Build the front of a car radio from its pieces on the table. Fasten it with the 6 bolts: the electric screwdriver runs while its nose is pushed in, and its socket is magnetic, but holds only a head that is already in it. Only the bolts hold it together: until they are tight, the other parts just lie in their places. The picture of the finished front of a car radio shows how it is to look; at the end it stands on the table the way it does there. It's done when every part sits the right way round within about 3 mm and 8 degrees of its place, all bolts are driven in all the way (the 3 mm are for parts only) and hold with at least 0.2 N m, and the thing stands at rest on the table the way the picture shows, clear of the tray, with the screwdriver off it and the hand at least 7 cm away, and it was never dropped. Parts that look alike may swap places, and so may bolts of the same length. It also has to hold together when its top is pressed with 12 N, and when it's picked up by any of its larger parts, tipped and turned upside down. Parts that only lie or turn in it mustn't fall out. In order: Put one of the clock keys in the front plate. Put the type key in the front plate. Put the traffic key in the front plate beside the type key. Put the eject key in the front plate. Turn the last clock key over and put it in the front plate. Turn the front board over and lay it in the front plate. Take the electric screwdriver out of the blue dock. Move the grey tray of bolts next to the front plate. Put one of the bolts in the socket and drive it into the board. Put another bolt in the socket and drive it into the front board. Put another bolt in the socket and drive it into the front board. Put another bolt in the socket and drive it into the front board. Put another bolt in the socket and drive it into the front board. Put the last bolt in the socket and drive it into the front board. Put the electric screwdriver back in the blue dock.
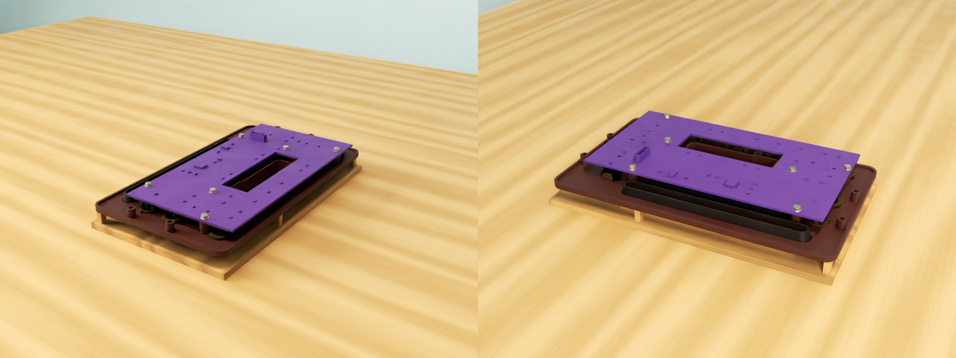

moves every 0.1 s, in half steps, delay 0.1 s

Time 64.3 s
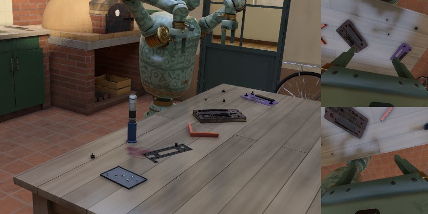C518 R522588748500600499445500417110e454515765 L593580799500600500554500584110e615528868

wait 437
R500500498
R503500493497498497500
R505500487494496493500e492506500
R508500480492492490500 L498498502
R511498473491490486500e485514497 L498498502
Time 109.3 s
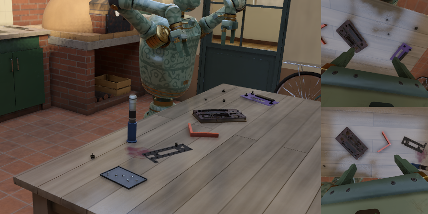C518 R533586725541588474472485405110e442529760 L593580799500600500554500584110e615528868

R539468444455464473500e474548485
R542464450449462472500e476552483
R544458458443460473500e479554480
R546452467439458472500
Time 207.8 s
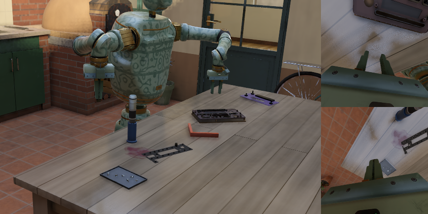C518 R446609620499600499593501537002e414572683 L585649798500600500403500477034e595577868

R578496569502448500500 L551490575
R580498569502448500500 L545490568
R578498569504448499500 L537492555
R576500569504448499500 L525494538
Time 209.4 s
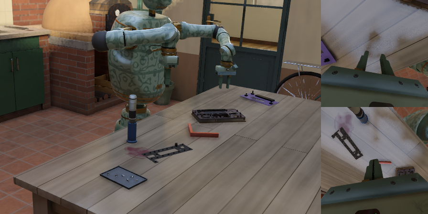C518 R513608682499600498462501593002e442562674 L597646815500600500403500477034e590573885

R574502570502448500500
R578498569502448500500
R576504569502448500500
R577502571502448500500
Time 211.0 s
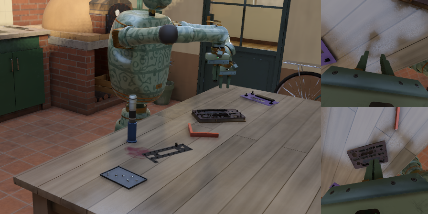C518 R572620736500600499402500479002e510560699 L597646815500600500403500477034e590573885

R501602504
R498604500
R498602500
R500596500
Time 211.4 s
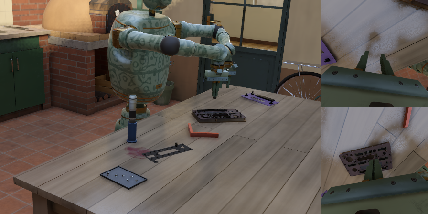C518 R572643737500600499402500479002e512573700 L597646815500600500403500477034e589573885

R500584502
R500566502
R500544502
R498522500
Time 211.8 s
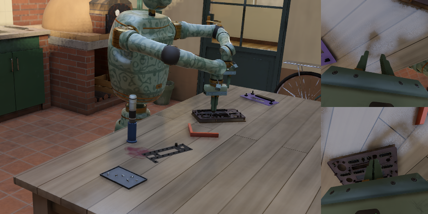C518 R572658737500600499402500479002e512582702 L597646815500600500403500477034e589573885

R498508498
R500504498
hold
hold
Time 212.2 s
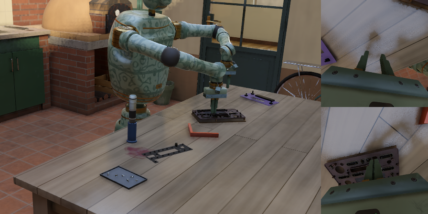C518 R572659737500600499402500479002e512583702 L597646815500600500403500477034e589573885

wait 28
R500502500
R500504498
R498508498
R497510497
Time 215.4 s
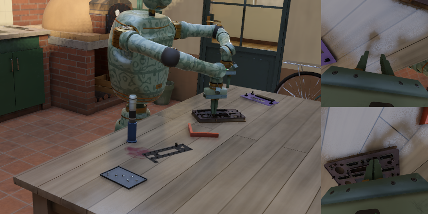C518 R572660736500600499402500479002e512583703 L597646815500600500403500477034e589573885

R497510497
R499508496
R500506498
hold
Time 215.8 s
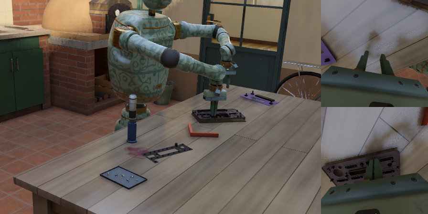C518 R572662735500600499402500479002e512585703 L597646815500600500403500477034e589573885

R498502500
hold
R498502500498500500500
hold
R498504502500500500500
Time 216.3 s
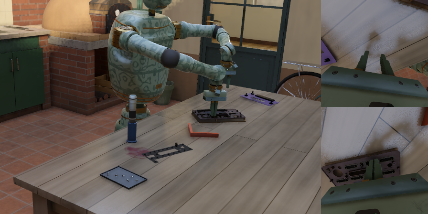C518 R572663736500600498402500479002e512585703 L597646815500600500403500477034e589573885

R498504502502500500500
hold
R498506500
hold
R498510500
R498512500 L500500500
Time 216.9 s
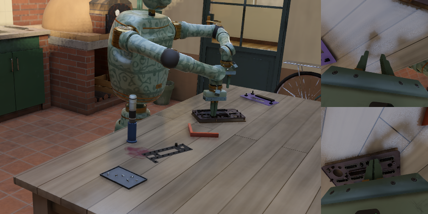C518 R572663736501600498402500479002e512585703 L597646815500600500403500477034e589573885

R500500500
hold
R498500500
R498500500
hold
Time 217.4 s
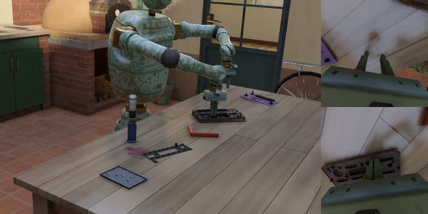C518 R572663736500600499402500479002e512585703 L597646815500600500403500477034e589573885

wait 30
R498500500
hold
hold
R498500500500500502500
hold
R500502500498500500500
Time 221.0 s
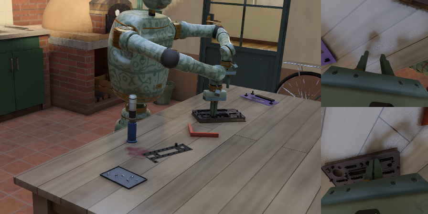C518 R572663736500600499402500479002e512585703 L597646815500600500403500477034e589573885

R500502500498500498500
R500502500502500498500
hold
R500502500500500502500
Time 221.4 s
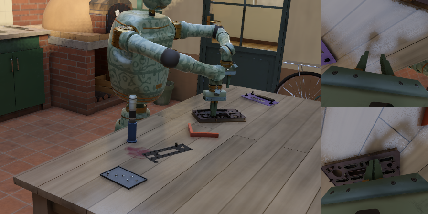C518 R572663736501600499402500479002e512585702 L597646815500600500403500477034e589573885

hold
R500502500498500498500
hold
R498502500502500500500
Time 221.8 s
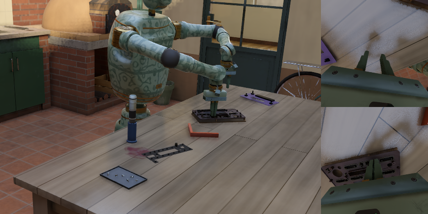C518 R572663736501600498402500479002e512585703 L597646815500600500403500477034e589573885

hold
R498504500500500502500
hold
hold
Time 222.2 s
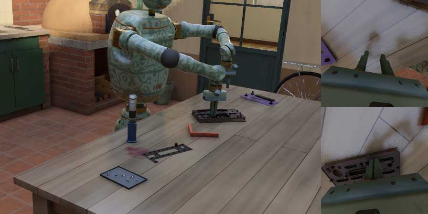C518 R572663736500600499402500479002e512585703 L597646815500600500403500477034e589573885

R500506500
R500510500
R500512500
R500500500
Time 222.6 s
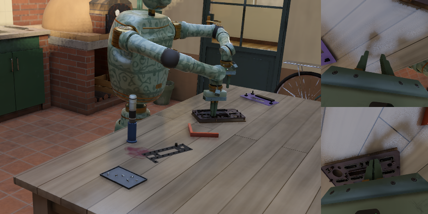C518 R572663736500600499402500479002e512585703 L597646815500600500403500477034e589573885

hold
hold
hold
hold
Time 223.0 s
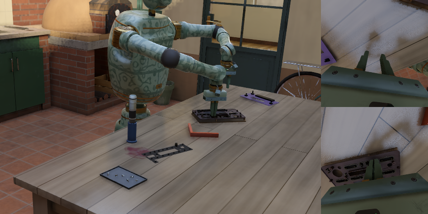C518 R572663736500600499402499479002e512585703 L597646815500600500403500477034e589573885

hold
hold
R500500500500500498500
hold
R500502500
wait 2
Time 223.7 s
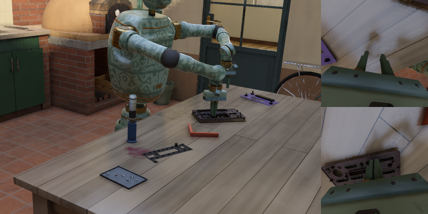C518 R572663736501600498402500479002e512585703 L597646815500600500403500477034e589573885

hold
R498502500
hold
R500502500
hold
R502502500
hold
R499502496
R497502497
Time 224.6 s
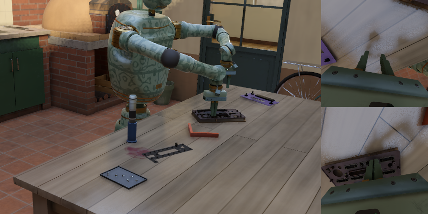C518 R572663736500600499402500479002e512585703 L597646815500600500403500477034e589573885

hold
R496502501
hold
R495502503
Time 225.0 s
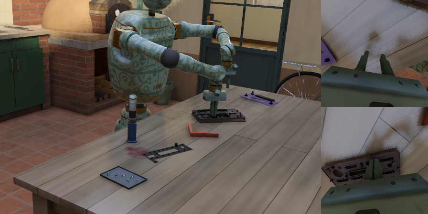C518 R572663736501600498402500479002e512585702 L597646815500600500403500477034e589573885

hold
R499502504
R501502504
hold
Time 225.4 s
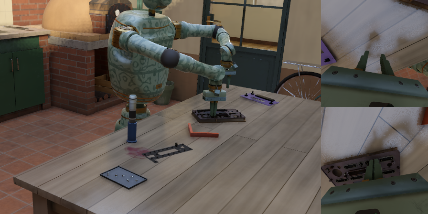C518 R572663736500600498402500479002e512585703 L597646815500600500403500477034e589573885

R498500500
R498502500
hold
R498502500
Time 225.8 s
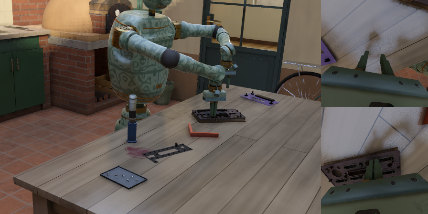C518 R572663736501600498402500479002e512585703 L597646815500600500403500477034e589573885

R498502500
R498502500
R500502500
R500504500
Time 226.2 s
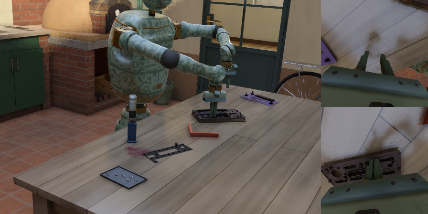C518 R572664736500600499402500479002e512585703 L597646815500600500403500477034e589573885

hold
R498502500
hold
R498504500
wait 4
R500502500
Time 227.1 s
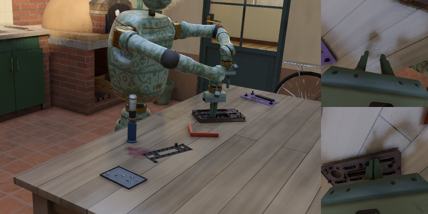C518 R572664736500600499402500479002e512586703 L597646815500600500403500477034e589573885

R500500500
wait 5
R498500500500500500515
R498500500500500500506
R500498500
R500494500500500500496
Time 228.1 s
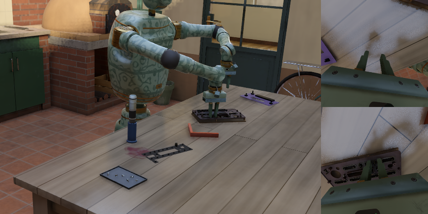C518 R572665736500600499402500479007e512586703 L597646815500600500403500477034e589573885

R498490500
R498480500500500500497
R500470502
R500460502
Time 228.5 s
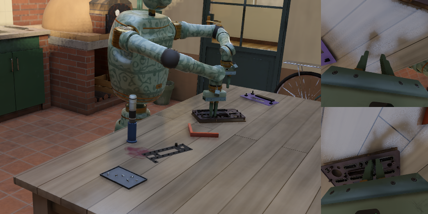C518 R572661736500600499402500479005e512583702 L597646815500600500403500477034e589573885

R500458500500500500529
R500468500
R498482500
R498490500
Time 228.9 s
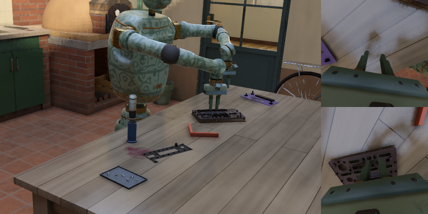C518 R572654736501600499402500479034e512579701 L597646815500600500403500477034e589573885

hold
hold
R500500500
hold
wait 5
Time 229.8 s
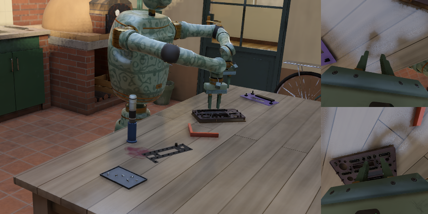C518 R572653736500600499402500479034e512579701 L597646815500600500403500477034e589573885

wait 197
R498498498
R494498491500504500500
R487498478500508500500
R475498458500516500500
R463498443500524500500
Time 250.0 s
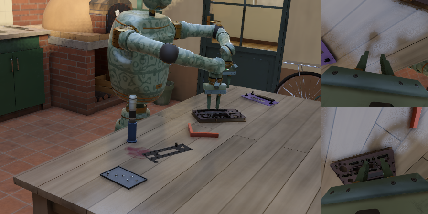C518 R569653731500600499401500486034e508578697 L597646815500600500403500477034e589573885

R454498430500528500500
R450498421500532500500
R449498417500534500500
R449496415500534500500
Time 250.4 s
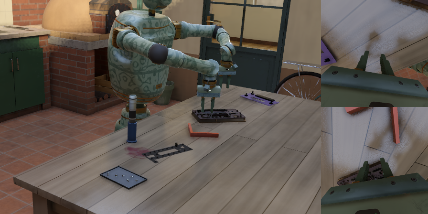C518 R560653716501600499400501507034e499578689 L597646815500600500403500477034e589573885

R449496415500534500500
R449494415498534500500
R449494415498534500500
R451494415500534500500
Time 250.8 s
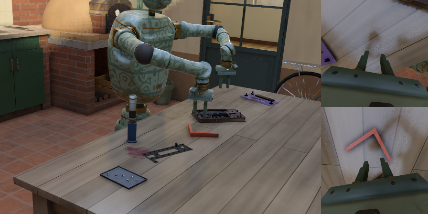C518 R548652695501600498407501536034e480576678 L597646815500600500403500477034e589573885

R448496413500534500500
R446498411500534502500
R448498411500534502500
R450498413500532500500
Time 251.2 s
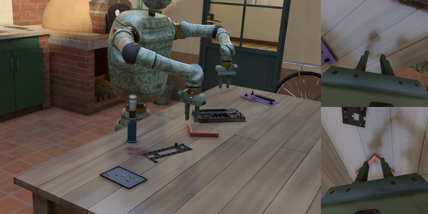C518 R538651677500600499417501556034e470576675 L597646815500600500403500477034e589573885

R449498415498532500500
R447500415498534500500
R453506424500530500500
R462512439500524500500
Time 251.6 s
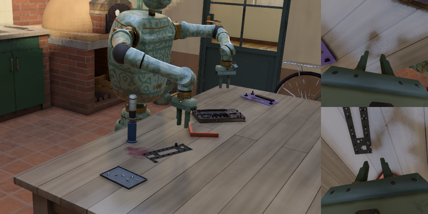C518 R526652656500600499436501577034e459576674 L597646815500600500403500477034e589573885

R477518458498516500500
R487522478498508500500
R492520492
R498514498
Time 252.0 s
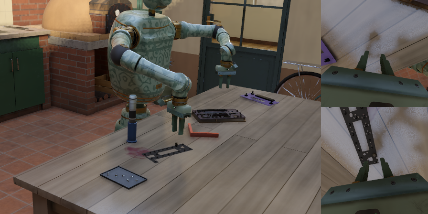C518 R522656650499600499442501582034e458578674 L597646815500600500403500477034e589573885

R498506502
hold
hold
hold
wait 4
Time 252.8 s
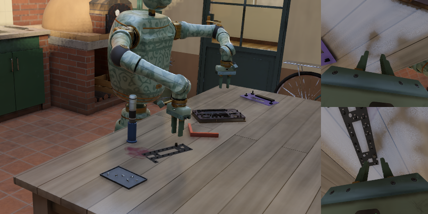C518 R522657650499600498442501582034e458579674 L597646815500600500403500477034e589573885

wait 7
R500502500
R498508500500502500500
R498518498
R500528498502500500500
R498536500
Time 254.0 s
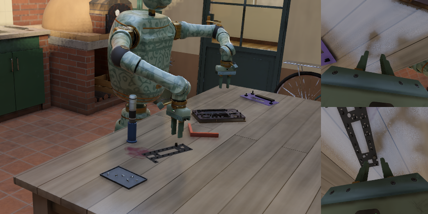C518 R522660650499600499443501582034e459581674 L597646815500600500403500477034e589573885

R498536500
R498530498500502500500
R498524500
R498518500
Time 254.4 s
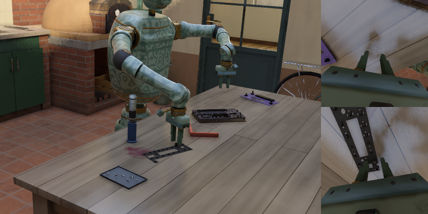C518 R522667649499600500443500582034e461584675 L597646815500600500403500477034e589573885

R500510500
hold
R498502500
hold
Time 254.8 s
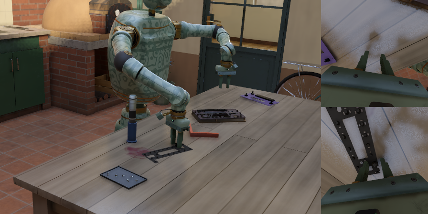C518 R522670649499600500443500582034e461585675 L597646815500600500403500477034e589573885

hold
hold
R500498502500500500493
hold
hold
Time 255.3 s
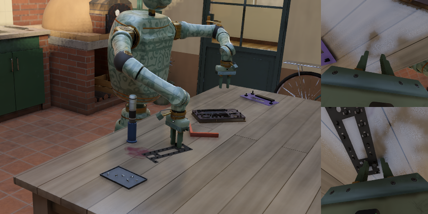C518 R522670650499600500443500582027e461585675 L597646815500600500403500477034e589573885

R498500500500500500493
hold
R498498500500500500493
hold
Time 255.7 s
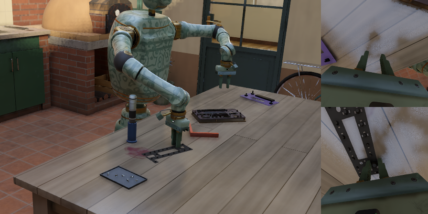C518 R522670650499600500443500582014e461585675 L597646815500600500403500477034e589573885

R500500500500500500495
hold
R500498500500500500495
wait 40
R498496500
R498492500
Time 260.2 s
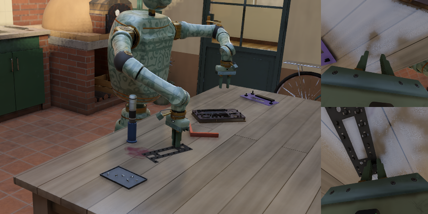C518 R522670649499600500443500582014e461585675 L597646815500600500403500477034e589573885

R500482502
R500470502
R500452500
R500438500
